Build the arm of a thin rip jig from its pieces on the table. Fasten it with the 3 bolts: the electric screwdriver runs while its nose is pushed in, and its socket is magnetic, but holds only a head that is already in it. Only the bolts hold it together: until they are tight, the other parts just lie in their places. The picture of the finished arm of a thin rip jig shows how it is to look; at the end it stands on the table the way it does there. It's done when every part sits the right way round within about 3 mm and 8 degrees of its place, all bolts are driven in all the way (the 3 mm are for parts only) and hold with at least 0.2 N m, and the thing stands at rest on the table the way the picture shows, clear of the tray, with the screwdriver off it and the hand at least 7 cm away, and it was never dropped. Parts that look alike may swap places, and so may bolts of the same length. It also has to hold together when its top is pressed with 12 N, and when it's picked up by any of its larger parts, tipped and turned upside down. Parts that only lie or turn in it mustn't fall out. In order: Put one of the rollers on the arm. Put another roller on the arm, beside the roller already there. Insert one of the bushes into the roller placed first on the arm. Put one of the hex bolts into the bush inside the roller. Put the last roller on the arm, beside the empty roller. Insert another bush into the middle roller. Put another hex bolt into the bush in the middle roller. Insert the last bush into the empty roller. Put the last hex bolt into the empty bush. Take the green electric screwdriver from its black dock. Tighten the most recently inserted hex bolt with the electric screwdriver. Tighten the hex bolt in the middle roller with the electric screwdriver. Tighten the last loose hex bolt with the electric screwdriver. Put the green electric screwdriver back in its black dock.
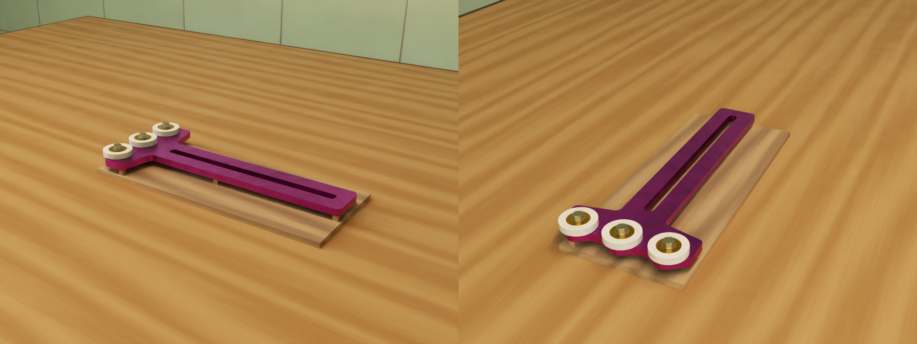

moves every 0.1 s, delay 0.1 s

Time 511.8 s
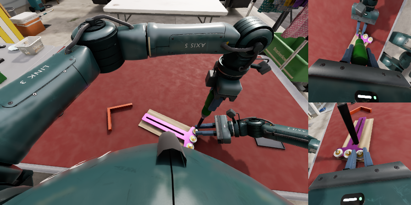C552 R547636314410542516518501598021e626564257 L548589314500600500482500402037e472537311

L501515499
L500511499
L500507499
hold
L501500501
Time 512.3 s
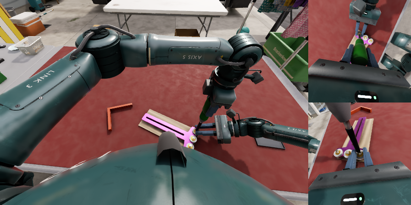C552 R547636314410542516518501598021e626564257 L548596313500600500482500402037e472541311

hold
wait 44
L500500501
L500501501
L500502501
L500502500
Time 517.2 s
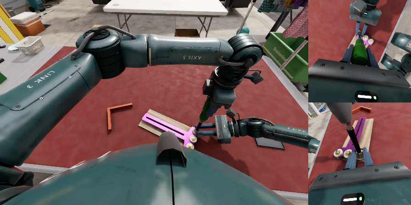C552 R547636314410542516518501598021e626564257 L548596313500600500482500402037e472541311

L500503500
L500503500
L500503501
L500505501
L500506500
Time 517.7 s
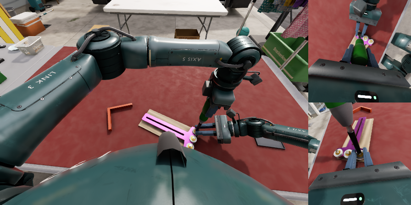C552 R547636314411542516518501598021e626564257 L548597314500600500482500402037e472542311

hold
L500505500
L501503501
L500502501
L499502501
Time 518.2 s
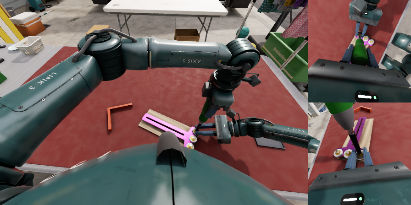C552 R547636314410542516518501598021e626564257 L548598314500600500482500402037e473542311

hold
hold
L500502500
L500502499
hold
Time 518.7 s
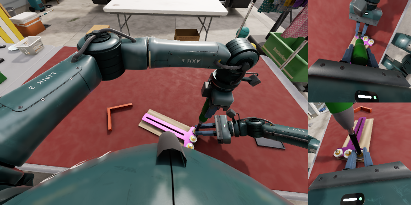C552 R547636314410542516518501598021e626564257 L548598314500600500482500402037e472542312

L500502500
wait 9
L500503501
L500504500
L500505500
L500505500
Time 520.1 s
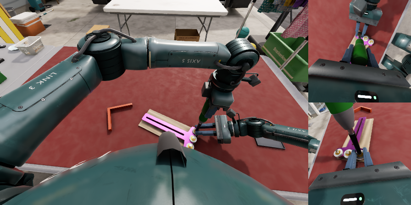C552 R547636314411542516518501598021e626564257 L548598314500600500482500402037e472542312

L501506500
hold
L500505500
hold
hold
